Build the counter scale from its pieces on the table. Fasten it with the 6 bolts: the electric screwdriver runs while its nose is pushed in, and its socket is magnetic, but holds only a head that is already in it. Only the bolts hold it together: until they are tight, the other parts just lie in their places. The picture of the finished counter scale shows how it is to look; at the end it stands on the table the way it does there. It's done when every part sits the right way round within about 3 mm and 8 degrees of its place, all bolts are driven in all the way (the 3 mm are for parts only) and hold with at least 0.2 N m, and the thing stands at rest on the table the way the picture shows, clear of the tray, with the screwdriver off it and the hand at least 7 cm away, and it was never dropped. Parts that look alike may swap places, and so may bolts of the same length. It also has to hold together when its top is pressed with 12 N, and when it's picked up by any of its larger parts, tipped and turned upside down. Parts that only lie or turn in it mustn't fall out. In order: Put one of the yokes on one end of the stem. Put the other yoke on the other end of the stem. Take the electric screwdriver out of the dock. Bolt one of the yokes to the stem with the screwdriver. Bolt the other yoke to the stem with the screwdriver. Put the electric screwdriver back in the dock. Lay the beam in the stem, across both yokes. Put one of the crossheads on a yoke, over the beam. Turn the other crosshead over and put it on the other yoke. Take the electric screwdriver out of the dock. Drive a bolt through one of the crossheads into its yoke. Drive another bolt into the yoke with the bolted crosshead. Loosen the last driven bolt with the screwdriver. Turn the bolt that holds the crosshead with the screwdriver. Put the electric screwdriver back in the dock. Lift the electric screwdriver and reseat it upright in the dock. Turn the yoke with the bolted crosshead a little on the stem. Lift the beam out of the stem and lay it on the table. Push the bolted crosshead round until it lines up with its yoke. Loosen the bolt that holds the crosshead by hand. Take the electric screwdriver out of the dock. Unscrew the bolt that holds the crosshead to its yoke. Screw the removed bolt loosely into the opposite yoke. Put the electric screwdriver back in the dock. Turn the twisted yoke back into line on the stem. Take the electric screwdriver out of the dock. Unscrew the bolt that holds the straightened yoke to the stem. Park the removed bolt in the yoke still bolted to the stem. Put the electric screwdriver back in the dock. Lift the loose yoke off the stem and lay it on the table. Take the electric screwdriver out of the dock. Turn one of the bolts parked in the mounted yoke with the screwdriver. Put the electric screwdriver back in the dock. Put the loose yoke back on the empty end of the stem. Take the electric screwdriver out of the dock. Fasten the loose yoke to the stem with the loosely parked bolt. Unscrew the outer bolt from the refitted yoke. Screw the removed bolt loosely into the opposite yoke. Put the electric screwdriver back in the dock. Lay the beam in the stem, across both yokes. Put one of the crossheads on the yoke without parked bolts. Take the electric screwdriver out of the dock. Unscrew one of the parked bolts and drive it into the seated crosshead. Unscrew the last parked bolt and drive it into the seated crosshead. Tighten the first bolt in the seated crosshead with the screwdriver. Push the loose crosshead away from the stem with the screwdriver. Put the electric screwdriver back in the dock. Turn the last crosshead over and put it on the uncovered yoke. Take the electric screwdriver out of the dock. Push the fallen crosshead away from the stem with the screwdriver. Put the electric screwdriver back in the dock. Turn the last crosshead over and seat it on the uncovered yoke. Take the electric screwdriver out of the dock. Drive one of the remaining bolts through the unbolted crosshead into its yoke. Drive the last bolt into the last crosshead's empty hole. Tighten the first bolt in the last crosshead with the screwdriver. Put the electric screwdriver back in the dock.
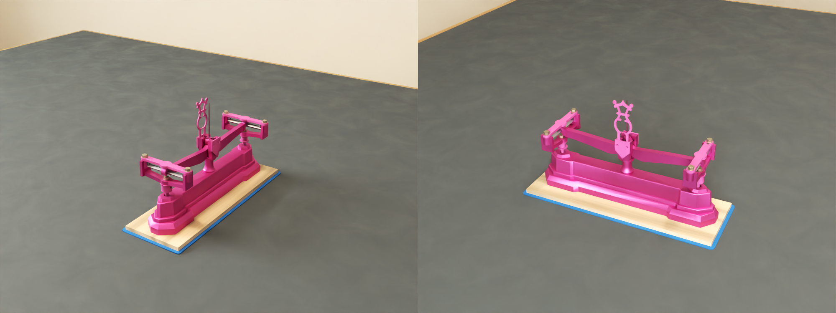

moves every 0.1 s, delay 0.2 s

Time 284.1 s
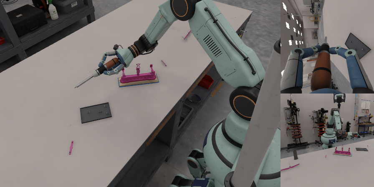C546 R454659439425534443550585484022t500474645i512507643m485508642e539578424

R476473501524483486500t499530484m523475477
R474482494524486484500t499529484
R474491486525488482500t499529484
R473501479526491481500t499530484m524475476
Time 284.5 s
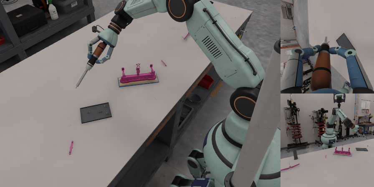C546 R444649440453569445566569529021t500474645i512507643m485508643e533578418

R473510473526493481500t499530484
R474520468527494482500t499529484
R476528466526495483500t498529484
R481528470522497487500t499529484
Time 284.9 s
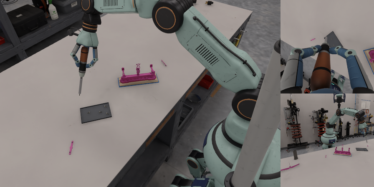C546 R435652431479593469575536556021t500474645i512507643m486508642e524580409

R487524477516498491500t499529485
R494514487509499495500t498529485
Rt498529485m524474475
Rt498529485m525474475
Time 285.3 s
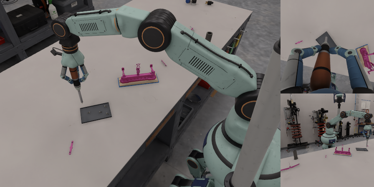C546 R428664421496600498576504565021t500474645i512507643m486508642e512588395

R501500499500499500500t498529485
R500500499t498529485
Rt498529485
Rt498529485
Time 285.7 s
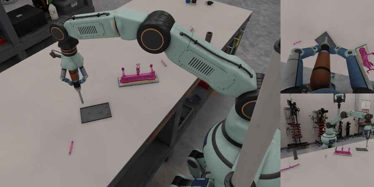C546 R428664421497600499575503566021t500473645i512507643m486507642e511589394

Rt498529485
Rt498529485
Rt498529485
Rt498529484
Rt498529484
Rt498529484
Rt498529485
Rt498529485
Rt498529485
Rt498529484
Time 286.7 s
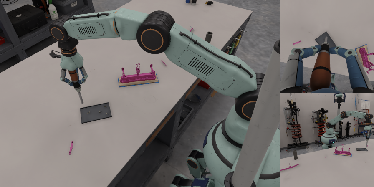C546 R428664421497600499575503566021t500473645i512507643m486507642e511589394

Rt498529484
Rt498529485
Rt498529485
Rt498529485
Rt498529484
Rt498529484
Rt498529485
Rt498529485
Rt498529485
Rt498529484
Rt498529484
Rt498529485
Rt498529485
Rt498529485
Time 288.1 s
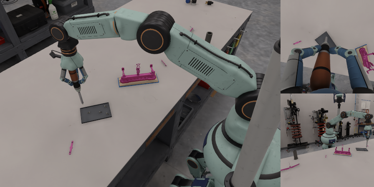C546 R428664421497600499575503566021t500473645i512507643m486507642e511589394

Rt498529484i487491491
Rt498529484
R502495501500498501500t498529484
R505489502500496501500t498529485
R511480506500494501500t498529485
R517473509500491502500t498529485
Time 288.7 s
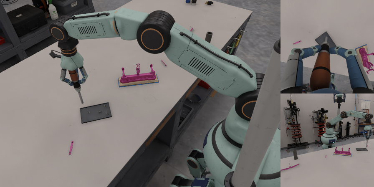C546 R428663421496600499574503567021t500473645i512506643m486507642e513587394

R524468513500490503500t498529485
R529466517501490502500t498529485
R534468521501491501500t498529484
R537473523501493501500t498529484
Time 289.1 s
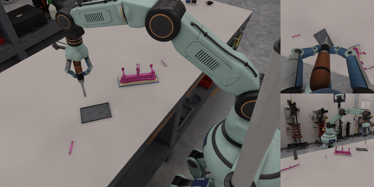C546 R435653425493600499566505575021t500473645i512506642m486507642e519577395

R539477525501495500500t498529484
R540480526501496500500t498529484
R539483527501497500500t498529485
R540485527501497499500t498529485
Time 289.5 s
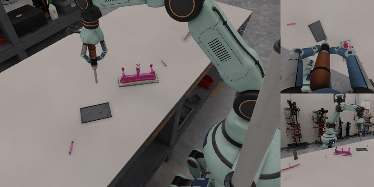C546 R451641435492600500557505582021t500473645i512506642m486507642e533563396

R541488526t498529484
R541490527501499499500t498529484
R543493528501499499500t498529484
R543497529501499498500t498529485
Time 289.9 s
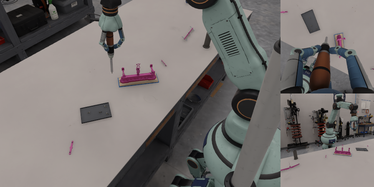C546 R470634448491600501553504585021t500473645i512506642m486507642e547554398

R543501529501499498500t498529485
R542503528501499498500t498529484
R541507528501498498500t498529484
R540511528500497498500t499529484
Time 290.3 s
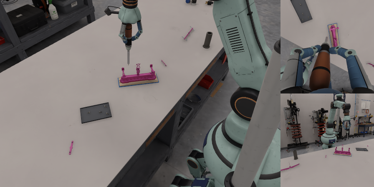C546 R489634461493600502551502586021t500473645i512506642m486507642e554551400

R537518528499495498500t499529484
R533524526499493498500t498529484
R526527522498492498500t499529484
R520525518498492498500t499529484
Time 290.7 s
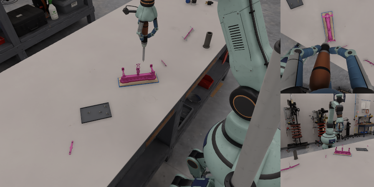C546 R506641474495600501546502589021t500473645i512506642m486507642e557552406

R513521513499493499500t498529484
R507515508499494499500t499529485
R503507503t498529484
R501502501t498529484
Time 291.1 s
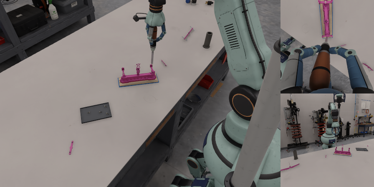C546 R514650480497600498537503593021t500473645i512506642m486507642e557556412

Rt498529484
Rt498529484
Rt498529485
Rt498529485
Rt498529484
